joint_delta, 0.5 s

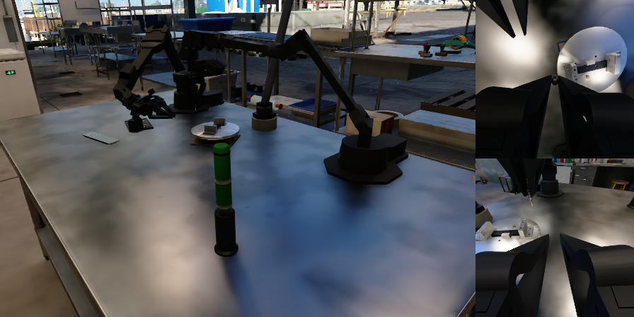R joints 32 37 82 74 78 60, 386 -44 119, -45 83 -34, 86 50 6, 14. L joints 61 39 44 0 97 -13, 317 2 161, 1 -1 -100, -96 -27 0, 8. Camera 915 945 438, -58 -71 -40, -77 64 -3

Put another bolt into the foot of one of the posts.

R453405617324436431500 L572500561500430385492
